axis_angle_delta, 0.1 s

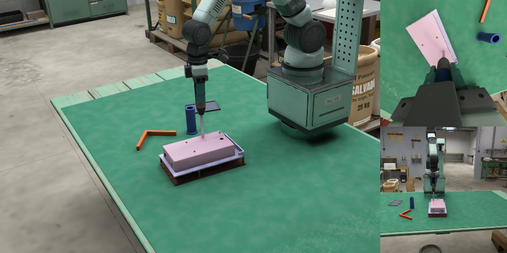R 440 -40 248, 1 -1 -100, -34 -94 1, 35. Camera 1069 1182 854, -38 -80 -46, -88 46 -8

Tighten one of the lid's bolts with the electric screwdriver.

position: -0.1 0.0 -0.4; rotation: 0.96 -0.29 0.00 0.5; gripper: 2.5
